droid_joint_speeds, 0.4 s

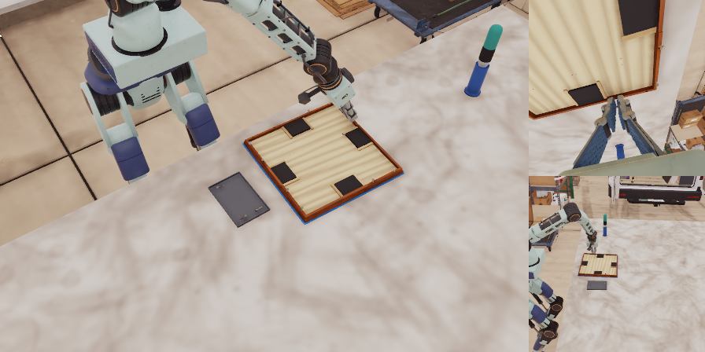R joints -7 55 37 102 -24 15 -39, 445 409 50, 3 46 -89, -100 5 0, 6. Torso joints 355. Base. Camera 1208 -375 1099, -53 34 -78, 56 83 -1

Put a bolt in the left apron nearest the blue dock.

[0.01, 0.01, 0.00, -0.01, -0.01, 0.00, -0.01, 1.00, 0.000, 0.000, 0.000, 0.000]
